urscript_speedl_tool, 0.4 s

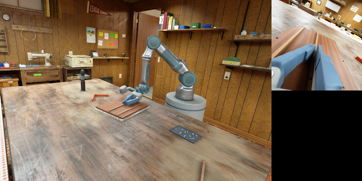R -54 415 1070, -60 29 -75, -80 -11 59, 6. Base. Camera 1213, 2 28 96, 100 -7 0

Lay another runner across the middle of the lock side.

speedl(in_tool([0.002, 0.000, -0.001, 0.00, 0.00, 0.00]), a=5)
rq_move(195)
set_base([0.000, 0.000, 0.000])
